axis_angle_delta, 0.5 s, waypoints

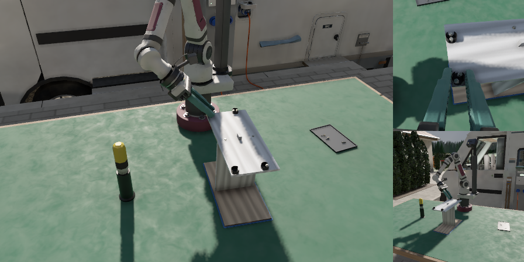R 271 -39 212, 19 68 -71, 96 -28 -2, 19. Camera 1079 -308 745, -78 22 -58, 27 96 0

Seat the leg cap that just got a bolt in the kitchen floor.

position: 0.0 0.0 0.0; rotation: 0.00 0.00 1.00 11.5; gripper: 1.7
